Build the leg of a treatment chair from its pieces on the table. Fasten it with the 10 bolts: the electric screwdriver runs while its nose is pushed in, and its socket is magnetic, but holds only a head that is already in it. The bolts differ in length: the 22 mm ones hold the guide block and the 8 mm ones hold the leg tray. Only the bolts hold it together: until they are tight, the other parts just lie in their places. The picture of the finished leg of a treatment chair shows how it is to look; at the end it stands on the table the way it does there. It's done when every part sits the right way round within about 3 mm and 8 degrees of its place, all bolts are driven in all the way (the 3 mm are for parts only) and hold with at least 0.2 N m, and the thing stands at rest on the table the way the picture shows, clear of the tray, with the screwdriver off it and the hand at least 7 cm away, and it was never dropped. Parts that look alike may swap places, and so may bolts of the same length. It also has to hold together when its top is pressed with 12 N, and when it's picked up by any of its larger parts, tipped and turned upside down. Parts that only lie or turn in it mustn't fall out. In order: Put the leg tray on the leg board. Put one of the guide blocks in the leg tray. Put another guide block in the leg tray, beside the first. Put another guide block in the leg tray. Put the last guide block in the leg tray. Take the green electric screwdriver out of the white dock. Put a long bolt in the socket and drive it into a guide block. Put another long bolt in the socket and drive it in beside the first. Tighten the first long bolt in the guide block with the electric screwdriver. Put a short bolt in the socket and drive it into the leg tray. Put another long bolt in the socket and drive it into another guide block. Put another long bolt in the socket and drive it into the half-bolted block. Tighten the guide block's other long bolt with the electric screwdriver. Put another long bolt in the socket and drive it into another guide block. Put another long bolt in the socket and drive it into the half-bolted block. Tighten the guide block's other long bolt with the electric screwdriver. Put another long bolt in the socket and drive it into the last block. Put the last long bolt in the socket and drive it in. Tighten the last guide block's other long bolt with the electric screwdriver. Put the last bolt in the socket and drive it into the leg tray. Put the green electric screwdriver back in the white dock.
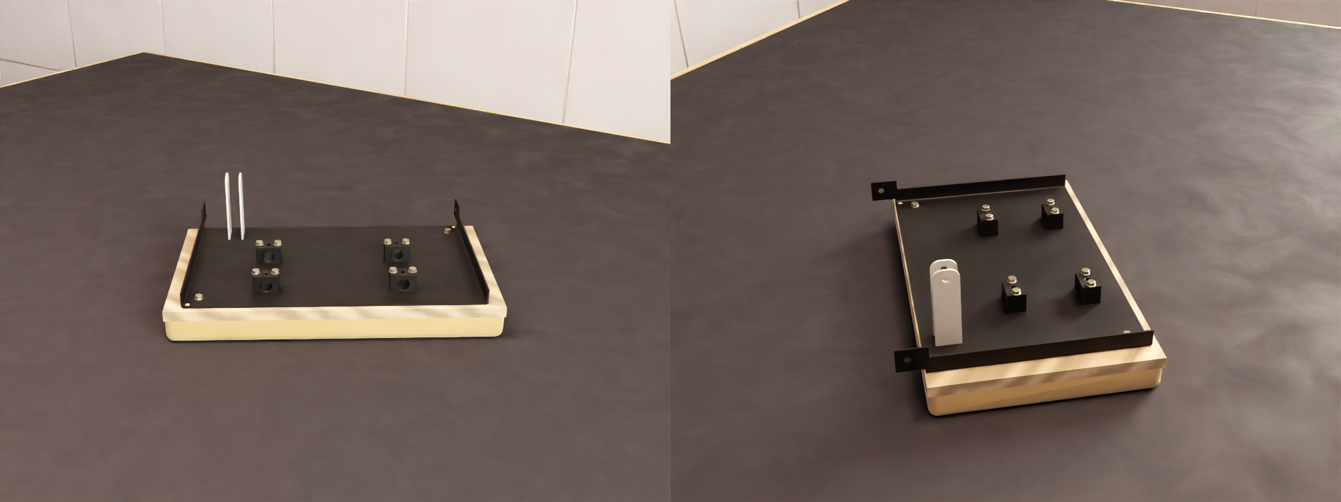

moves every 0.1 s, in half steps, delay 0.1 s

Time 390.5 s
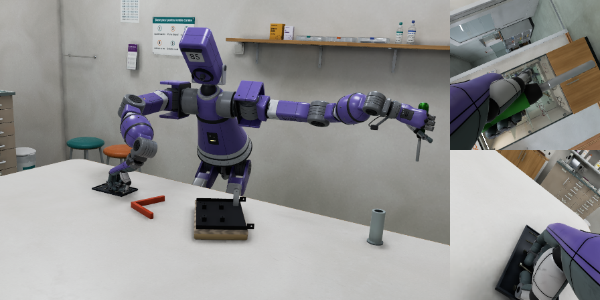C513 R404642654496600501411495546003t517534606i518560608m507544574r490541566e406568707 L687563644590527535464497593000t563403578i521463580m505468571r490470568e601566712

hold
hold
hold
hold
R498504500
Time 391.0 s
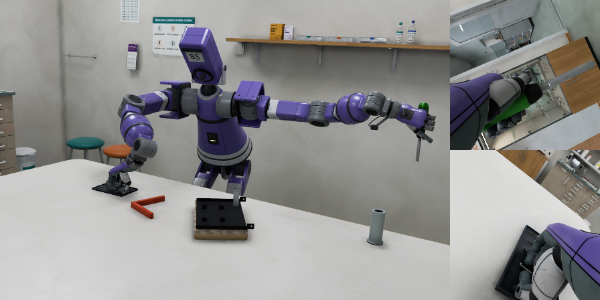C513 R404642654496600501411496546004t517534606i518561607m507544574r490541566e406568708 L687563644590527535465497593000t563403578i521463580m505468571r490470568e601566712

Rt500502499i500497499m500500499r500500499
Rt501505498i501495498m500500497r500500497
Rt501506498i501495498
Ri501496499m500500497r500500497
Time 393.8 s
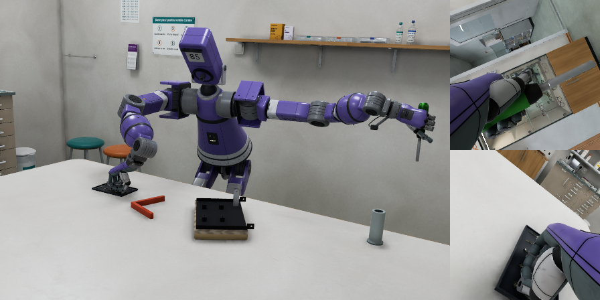C513 R404641654496600502411495546000t518541605i519554607m507545564r490543557e406568708 L687563644590527535464496593000t563403578i521463580m505468571r490470568e601566712

R498488500m500499503
Rm500500503r500499502
hold
Rr500500501
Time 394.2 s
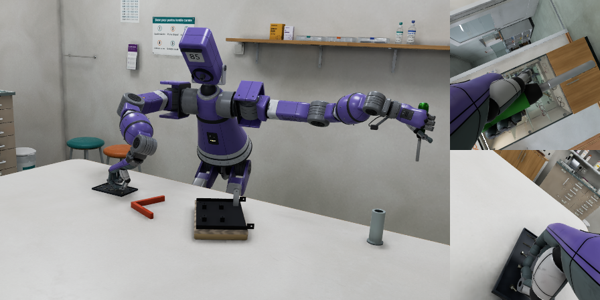C513 R404639654496600502411495546000t518541605i519554607m507544567r490541560e405567708 L687563644590527535464497593000t563403578i521463580m505468571r490470568e601566712

hold
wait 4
R500498500 L496498501498502502500
R502492500500498498500 L488498502497504505500
R502488500 L468494503491510508500
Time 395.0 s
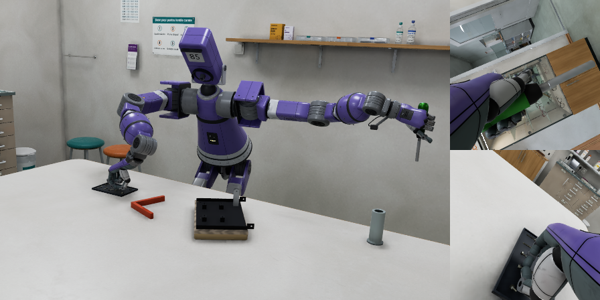C513 R404639654496600502411496546000t518541605i519554607m507544568r490542560e405566708 L686564644590528534466497594000t563403578i521463580m505468571r490470568e602565714

R500488502500498500500e500484500 L446494503486518513500
R502486502498496500500 L428500504485522517500
R506480499496492501500 L419506504485524521500m500498494
R508474499496490499500 L415508500486524523500i500500494
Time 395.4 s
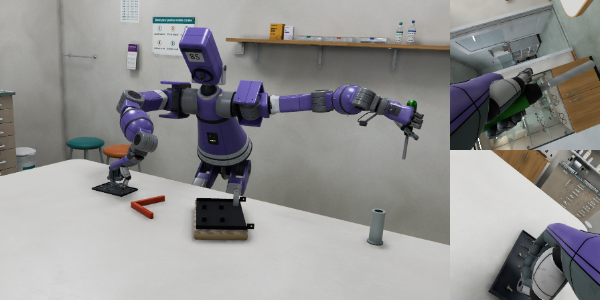C513 R405636654496600500410496543000t518541605i519554607m507544568r490542560e404563708 L673564643591538518480503598000t563403578i521463580m505468571r490470568e606551730

R512470498496486499500 L411508499486522525500
R512468498496484499500 L410508495488522522500r499497494
R513468496495482497500 L410506493488522522500m500498494
R518470497493480497500 L407506489490522522500
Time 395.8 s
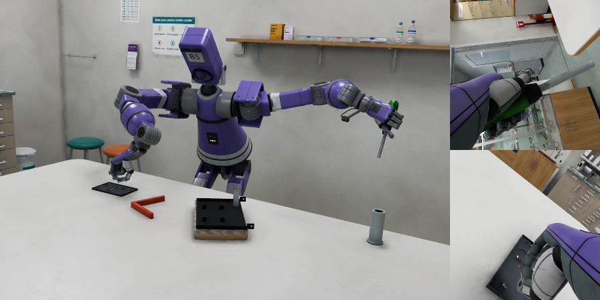C513 R408629654497600497406499533000t518541605i519554607m507544568r490542560e401558710 L655567642586552500494510599000t563403579i521463580m505469570r489470567e606547741

R522474496491476495500 L405504490490522522500
R526476496491472495500 L405506488491520520500m500498494r499497494
R525476494491472495500 L405508488492520522500
R525478494491472495500 L404512484492520522500
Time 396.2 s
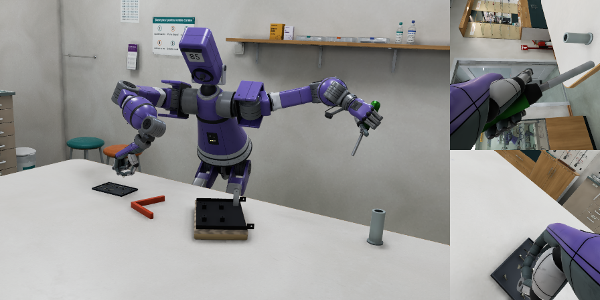C513 R413624652501600490401503515000t518541605i519554607m507544568r490542560e398554713 L635569640576563484507516598000t563403579i521463580m505469570r489470567e606546746

R525480494493472495500e490478512 L402512482494520521500e502514502
R527482493493472493500 L399514481494520521500i500500494m500498494
R527484491493472493500 L399512481495520521500
R529484491493470493500 L397514481495520521500
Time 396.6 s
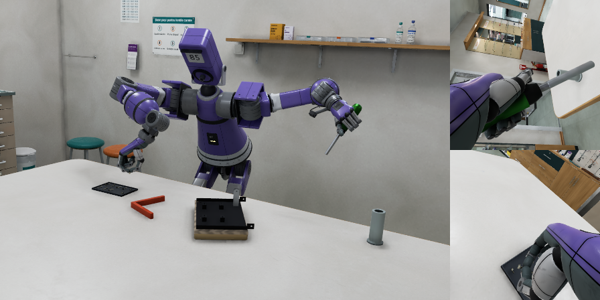C513 R418620651508599486400507495000t518541605i519554607m507544568r490542560e396550716 L614572636564572471518522596000t563403579i521464579m505469570r489471567e607548745

R527488491493472493500 L397518479497520521500r499497494
R529490493492472491500 L397520477497520521500m500498494
R531492491492472491500 L399520477497520521500
R531494491494472491500 L399520477497520521500
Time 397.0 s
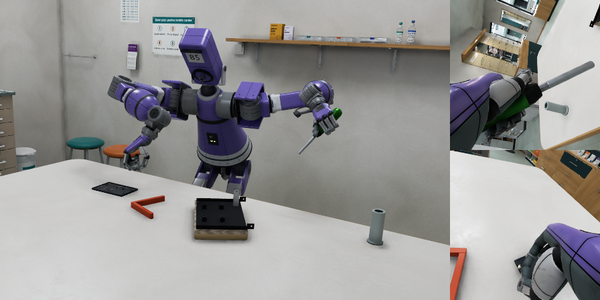C513 R424618649515597483403511477000t518541605i519554607m507544568r490542560e394549717 L595576632551578463527527593000t562403579i521464579m505469570r489471567e607550742

R533494490495470493500e493494507 L394522475499520520500
R531496491494470491500 L392524476501520520500m500498494
R529496489494472491500i500498499 L395522477501518518500r499497494
R529498489496472490500 L397522479501518518500
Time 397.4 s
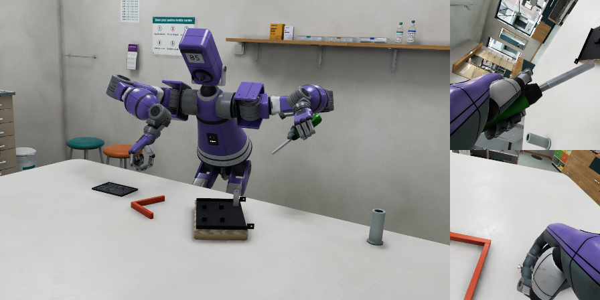C513 R431617646525595484412515455000t518541605i519554607m507544568r490542560e391549719 L571582626532584457536532588000t562403579i521464579m505469570r489471566e606556730

R533498488496472490500 L395524479501520520500
R533500488496472490500 L397526479501518520500m500498494
R533500488496472490500 L397524479503518518500i501500494
R533500488496472490500e496506501 L397526479503518518500r499497494
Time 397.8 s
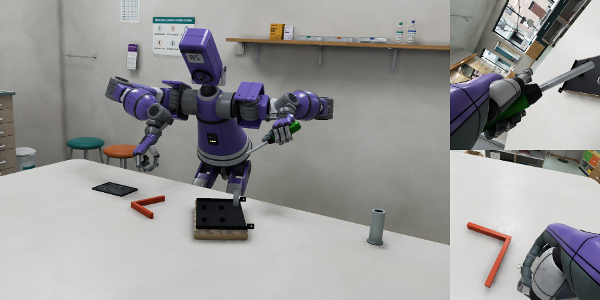C513 R438617644534593487424519438000t518541605i519554607m507544568r490542560e390551719 L549587622515588455543535583000t562403579i521464579m505469569r489471566e603564718

R532500486498472488500 L399528479503518518500m500498494
R534500486498472488500 L401532476503518518500
R535502490498472490500 L401534476505518515500m500498494r499497494
R533498488498474490500 L399532477505516515500e459540438
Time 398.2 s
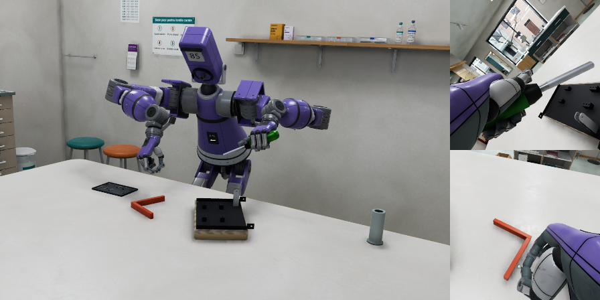C513 R446617642542590494440523424000t518541605i519554607m507544568r490542560e390554719 L527594617499590457549538579000t562403579i521464579m505469569r489471566e597572705

R527498489499478492500e505508495 L402534482505516515500i500500494
R527498489499482492500 L398538485505516515500m500498494r499497494e454538447
R527496489499484494500e510502490 L402542486507516515500
R523508492501486496500 L405552490507516515500m500498494r499497494e448552454
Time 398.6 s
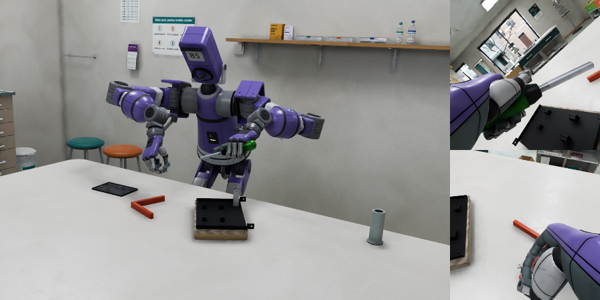C513 R452617640547588500452526416000t518541605i519554607m507544568r490542560e391556717 L506603615485591462553540575000t562403579i521465578m505470568r490472565e587581694

R521496490499488496500 L409546491504514513500
R517498495499492496500 L420550497504510510500m500498494r499497494
R510506498502496498500 L440556502
R506498497 L462542502r499497494
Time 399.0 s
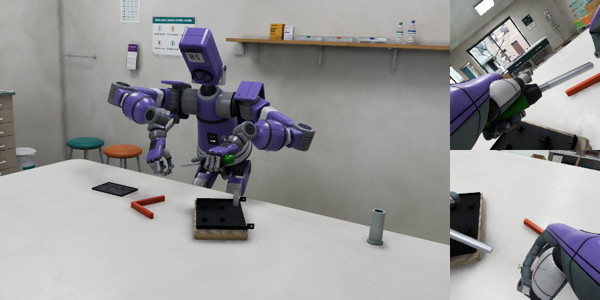C513 R455617638549587503458527413000t518541605i519554607m507544568r490542560e393556716 L489613614477591466556541572000t562403579i521465578m505470568r490472564e577588688

R506498497500498500500 L480528503m500497494
L492512503i500500494
Lr499497494
hold
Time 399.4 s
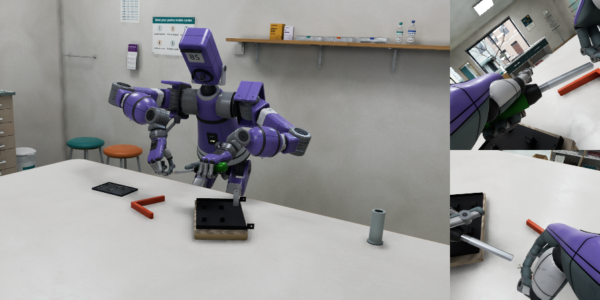C513 R456616638549587504459527413000t518541605i519554607m507544568r490542560e394556715 L486617614477591465556542572000t562403579i521466578m505470567r490473564e575591688

L500498500m500497494
Lr499497494
hold
Lm500497494
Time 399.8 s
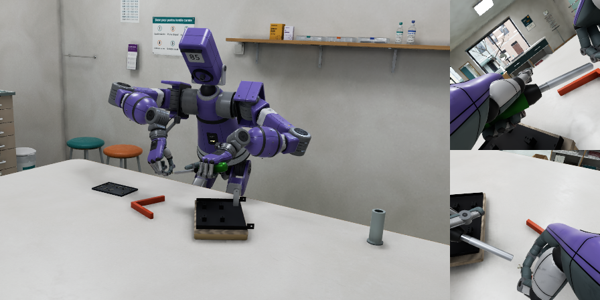C513 R456616638549587504459527413000t518541605i519554607m507544568r490542560e394556715 L486617614476591465556542572000t562403579i521466577m505471567r490473563e575591688

Li501500494
Lm500497494r499496494
hold
Lm500497494
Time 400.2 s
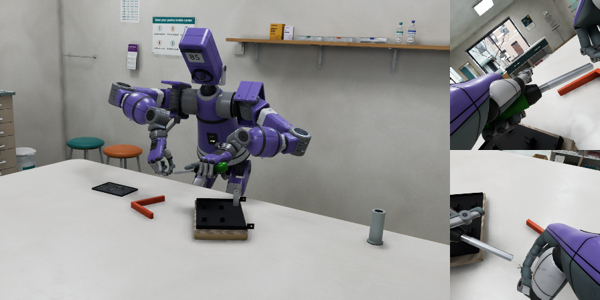C513 R456616638549587504459527413000t518541605i519554607m507544568r490542560e394556715 L486617614476591465556542572000t562403579i521466577m505471566r490473563e575591688

hold
hold
Lm500497494
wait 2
Li500500494r499496494
hold
Lm500497494
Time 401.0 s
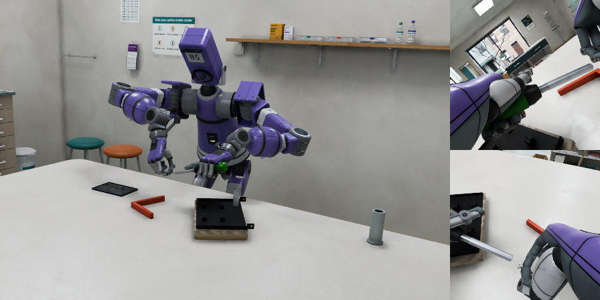C513 R456616638549587504459527413000t518541605i519554607m507544568r490542560e394556715 L486617614476591465556542572000t562403579i521467576m505471566r490473562e575591688

hold
Lm500497494r499496494
Li501500494
hold
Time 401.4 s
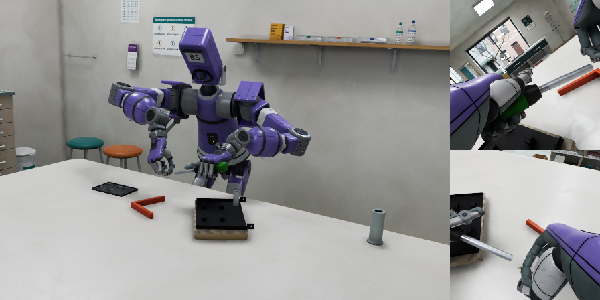C513 R456616638549587504459527413000t518541605i519554607m507544568r490542560e394556715 L486617614476591465556542572000t562403579i521467576m505471565r490474562e575591688

Lm500497494r499496494
hold
hold
Li500499494r499496494
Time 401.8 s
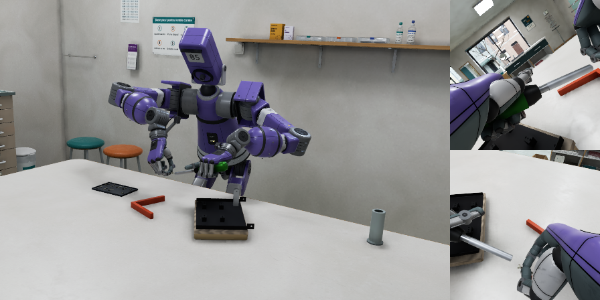C513 R456616638549587504459527413000t518541605i519554607m507544568r490542560e394556715 L486617614476591465556542572000t562403579i521468575m505472564r490474561e575591688

hold
hold
hold
Lr499496494
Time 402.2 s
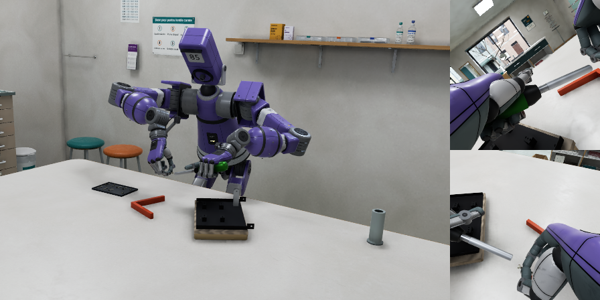C513 R456616638549587504459527413000t518541605i519554607m507544568r490542560e394556715 L486617614476591465556542572000t562403579i521468575m505472563r490474560e575591688

Li501500494
hold
hold
hold
hold
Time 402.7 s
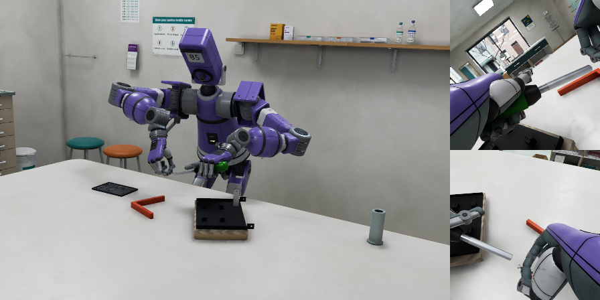C513 R456616638549587504459527413000t518541605i519554607m507544568r490542560e394556715 L486617614476591465556542572000t562403579i521468574m505472563r490474559e575591688

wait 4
R499500496
R501500492
R502502487
R500502488
R500500490 Lr499496494
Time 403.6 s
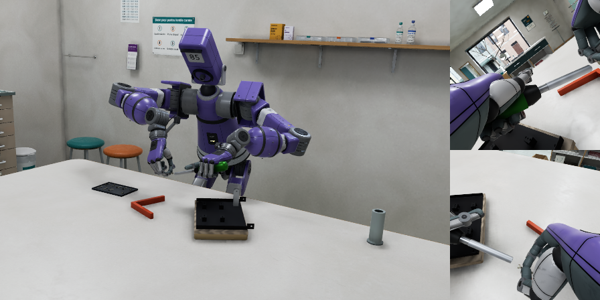C513 R456617636549587504459527413000t518541605i519554607m507544568r490542560e395557714 L486617614476591465556542572000t562403579i521468574m505472563r490474559e575591688

hold
R500498500
hold
hold
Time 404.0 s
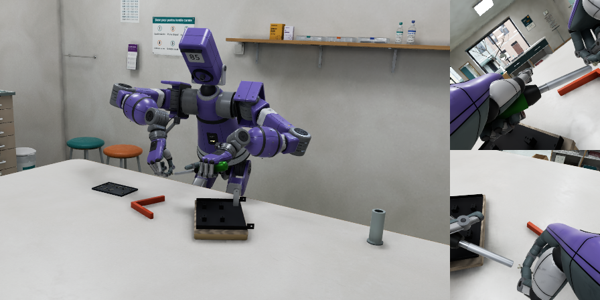C513 R456616635549587504459527413000t518541605i519554607m507544568r490542560e396557714 L486617614476591465556542572000t562403579i521468574m505472562r490474559e575591688

hold
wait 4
Rt499501499
hold
hold
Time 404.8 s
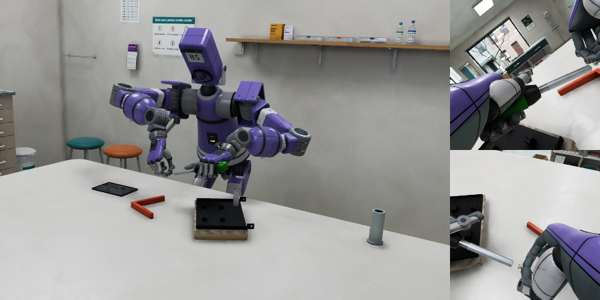C513 R456616635549587504459527413000t517541605i519554607m507544568r490542560e396557714 L486617614476591465556542572000t562403579i521468574m505472562r490474559e575591688

R500502500t500501500
hold
hold
hold
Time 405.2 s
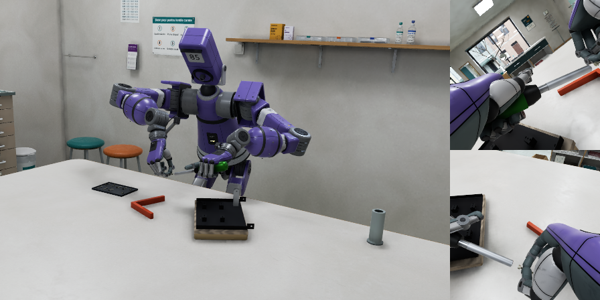C513 R456617635549587504459527413000t517541606i519554607m507544568r490542560e396557714 L486617614476591465556542572000t562403579i521468574m505472562r490474559e575591688

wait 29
Rt501501499
hold
Rt501501500
hold
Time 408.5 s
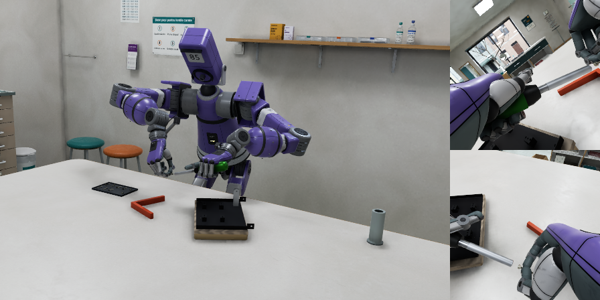C513 R456617635549587504459527413000t518541605i519554607m507544568r490542560e396557714 L486617614476591465556542572000t562403579i521468574m505472562r490474559e575591688

hold
R500498500
hold
hold
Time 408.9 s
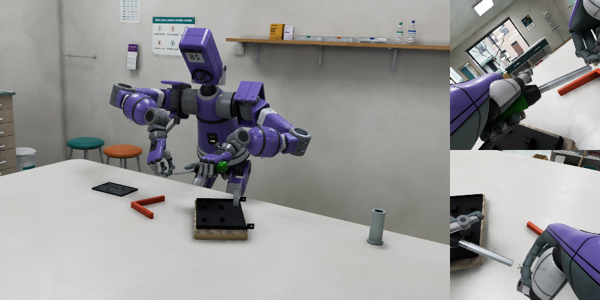C513 R456616635549587504459527413000t518541606i519554607m507544568r490542560e396557714 L486617614476591465556542572000t562403579i521468574m505472562r490474559e575591688

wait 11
R500500498498498498500t500505498i501496498
R501500496495494495500t501510494i502491495
R505502493492490491500t502514491i503487492m500500498r500500498
R507504493492488489500m500500497r500501497
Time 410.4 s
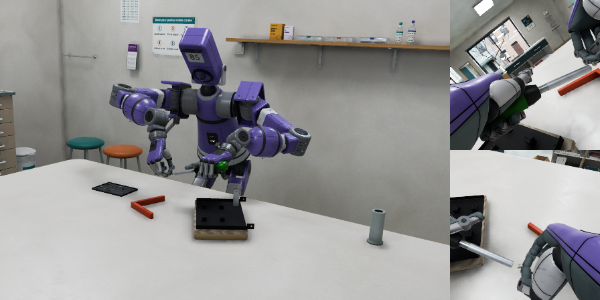C513 R456616635550586503461526412000t518541606i520554607m507544568r490542560e395558714 L486617614476591465556542572000t562403579i521468574m505472562r490474559e575591688

R509502492492490489500i502487491
R509498494m500500497r500501498
R509496494498498498500m500501498r500501498
R511496496
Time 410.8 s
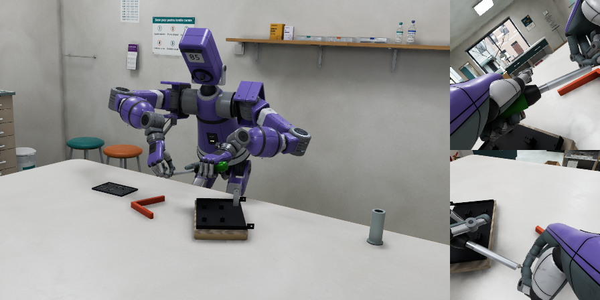C513 R458617633555583503468524408000t518541606i519554607m507544564r490543557e394561715 L486617614477591465555542572000t562403579i521468574m505472562r490474559e575591688

R513494496m500501499
R515494495
R516492497
R516494499
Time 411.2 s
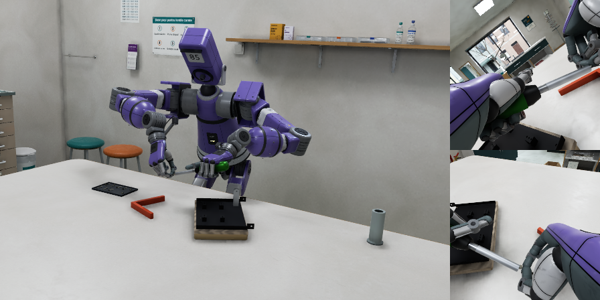C513 R459616632555584503469524408000t517541606i519554608m507545563r490543556e395561714 L487617614476591465555542572000t562403579i521468574m505472562r490474559e576591688

R518494499
R518494497
R516494497 Li500499494
Lr499496494
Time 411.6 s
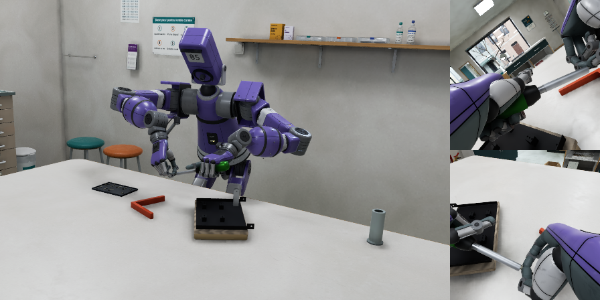C513 R461616632555584503468524408000t517542606i519554608m507545563r490543556e396560713 L487616614476591466555542572000t562403579i521468574m505472562r490475559e576591688

R508496501t503513492i503488492
R502498502i503487492
R498500502t503514491i503487491
R496502503
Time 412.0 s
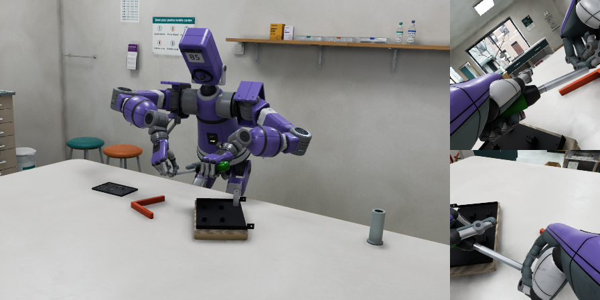C513 R461615632555584502468523408000t517542606i519554608m507545563r490543556e396561714 L487617614476591466555542572000t562403579i521468573m505472561r489475558e576591688

R496502503
hold
hold
R502500500
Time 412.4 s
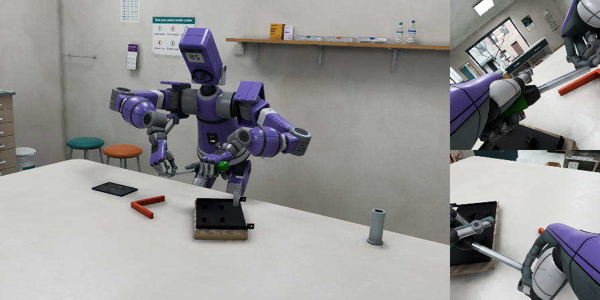C513 R460616632555583502469523408000t517541606i519554608m507545563r490543556e395561714 L487617614476591466555542572000t563403579i521468573m505472561r489475558e575591688

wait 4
R502500500t502512493i502489493
Rt501505497i501495497
Rt500499500i499500500
R502500502i500501500
